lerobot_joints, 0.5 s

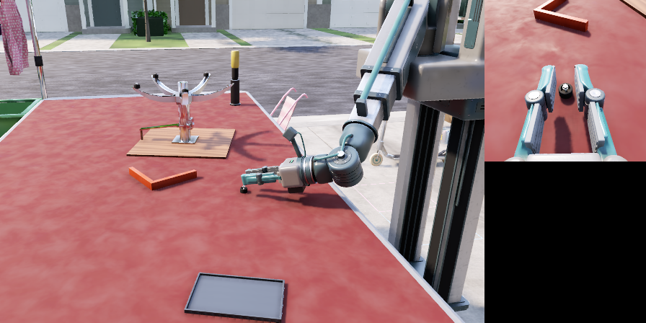R joints -46 56 60 60 -85 -72 -58, 573 230 43, 83 -50 -25, -52 -86 -1, 20. Torso joints 694. Base. Camera 783 1169 456, -19 -91 -36, -98 20 0
{"j1.pos": -46.0, "j2.pos": 55.9, "j3.pos": 60.2, "j4.pos": 60.2, "j5.pos": -84.9, "j6.pos": -71.6, "j7.pos": -58.0, "grip.pos": 21, "t1.pos": 694.0, "forward.pos": 0.0, "left.pos": 0.0, "turn_left.pos": 0.0}

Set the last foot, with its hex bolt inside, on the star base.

{"j1.pos": -45.3, "j2.pos": 60.9, "j3.pos": 62.9, "j4.pos": 62.9, "j5.pos": -73.9, "j6.pos": -75.7, "j7.pos": -51.1, "grip.pos": 34, "t1.pos": 694.0, "forward.pos": 0.0, "left.pos": 0.0, "turn_left.pos": 0.0}
